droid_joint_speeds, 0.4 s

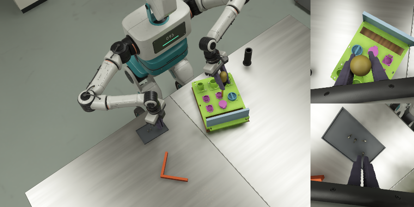R joints 89 67 -87 121 -90 90 -155, 394 -283 32, 4 3 -100, -47 88 0, 6. L joints 127 19 -109 103 -79 79 -86, 482 71 165, 36 10 -93, 26 -97 0, 35. Torso joints 214. Base. Camera 1211 -631 1663, -49 21 -85, 58 80 -14

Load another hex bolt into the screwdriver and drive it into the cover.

[-0.03, 0.01, -0.01, 0.01, -0.03, -0.03, -0.02, 0.94, 0.01, 0.00, 0.01, -0.02, 0.01, 0.02, 0.00, 0.82, 0.000, 0.000, 0.000, 0.000]
